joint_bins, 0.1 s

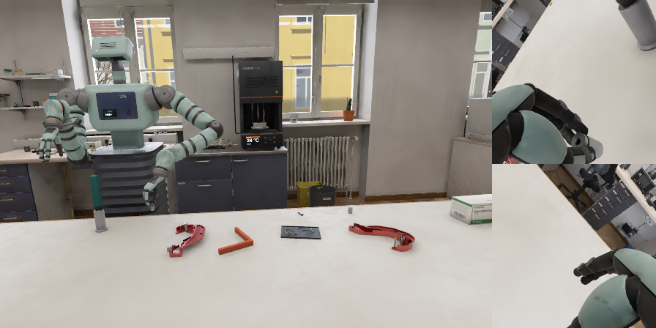R joints 24 -9 -7 126 44 -146 65, 424 -133 320, 0 0 -100, 100 0 0, 81, tips 13 -10 103, 18 89 104, 3 89 105. L joints 23 57 -57 110 39 -49 51, 386 207 98, 0 0 -100, -88 48 0, 11, tips 13 -27 104, 18 -51 105, 3 -52 105. Torso joints 373. Base. Camera 1560 548 515, -97 5 -22, 6 100 -3

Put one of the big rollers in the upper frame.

128 128 128 128 128 128 128 255 128 128 128 128 128 128 128 128 128 131 133 128 120 134 138 121 0 128 128 128 128 128 128 128 128 128 128 128 128 128
